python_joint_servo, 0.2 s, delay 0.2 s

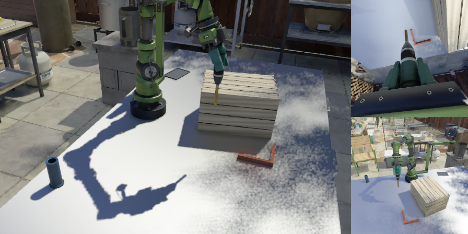R joints -42 -2 -76 89 -14 82 -54, 363 -207 366, 42 -6 -90, 10 99 -2, 39. Camera 542 -1176 745, -28 81 -51, 94 34 3
arm.servo_j([-0.738, -0.038, -1.323, 1.552, -0.243, 1.427, -0.934])
arm.gripper.move(0.039)

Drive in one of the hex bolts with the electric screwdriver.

arm.servo_j([-0.651, -0.359, -0.838, 1.694, -0.591, 1.522, -0.748])
arm.gripper.move(0.000)
